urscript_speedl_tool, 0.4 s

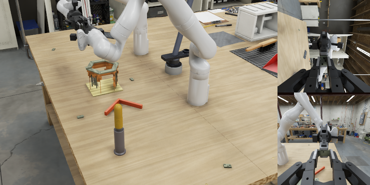R -269 480 1436, 43 -1 -90, -90 0 -43, 28. L -250 480 1394, -42 0 91, -1 -100 0, 15. Camera 827, 0 51 86, 100 0 0

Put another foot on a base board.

speedl(in_tool([0.000, 0.000, 0.000, 0.00, 0.00, 0.00]), a=5) # right
rq_move(200) # right
speedl(in_tool([-0.001, 0.000, 0.002, -0.01, 0.00, 0.02]), a=5) # left
rq_move(168) # left
